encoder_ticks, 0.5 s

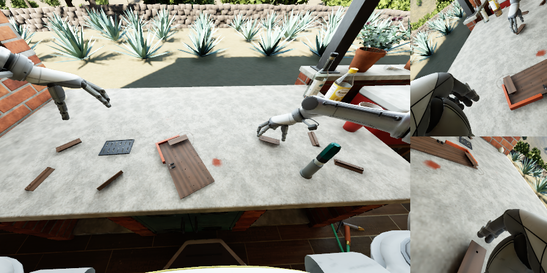R joints 55 78 -65 99 114 -47 -45, 616 -371 38, 0 1 -100, 42 91 1, 104, tips 9 -10 133, 26 112 135, 6 113 135, -11 44 71. L joints 45 96 -25 119 114 -65 -11, 538 378 284, 0 0 -100, -64 77 0, 104, tips 9 10 133, 25 -112 135, 6 -113 135, -11 -113 132. Torso joints 616. Base. Camera 135 -3 555, 69 -3 -72, -4 -100 0
2679,2939,1312,3180,3345,1511,1536,104,9,-10,133,26,112,135,6,113,135,-11,44,71,2565,3141,1766,3398,3341,1307,1924,104,9,10,133,25,-112,135,6,-113,135,-11,-113,132,616,0,0,2048

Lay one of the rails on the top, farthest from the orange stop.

2663,2927,1309,3173,3333,1529,1528,104,9,-10,133,26,112,135,7,113,135,-11,44,72,2565,3141,1766,3398,3342,1307,1924,104,9,10,133,25,-112,134,6,-113,135,-11,-113,132,616,0,0,2048
